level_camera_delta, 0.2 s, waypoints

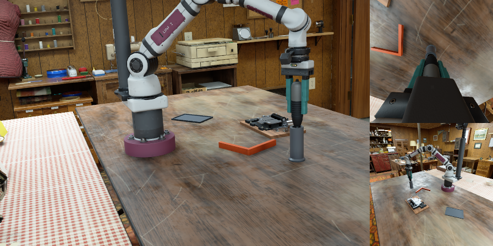R 300 298 1237, -1 100 -1, 75 0 -66, 32. Camera 450, -2 25 97, 100 7 0

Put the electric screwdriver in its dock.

R501501501500500499468
